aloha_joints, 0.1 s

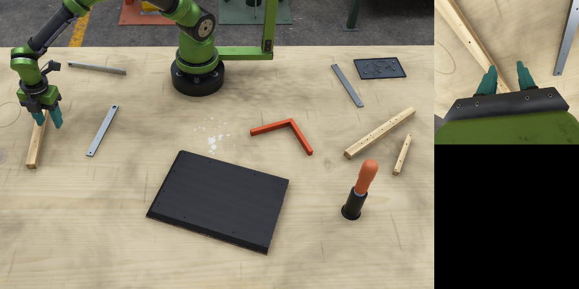R joints 48 39 -18 92 -2 60 -76, 230 -410 50, 0 0 -100, 19 98 0, 43. Camera 1101 52 983, -64 1 -77, 1 100 0
[0.832, 0.684, -0.319, 1.599, -0.030, 1.051, -1.333, 0.46]

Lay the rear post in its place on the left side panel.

[0.934, 0.748, -0.259, 1.477, -0.086, 1.105, -1.574, 0.41]
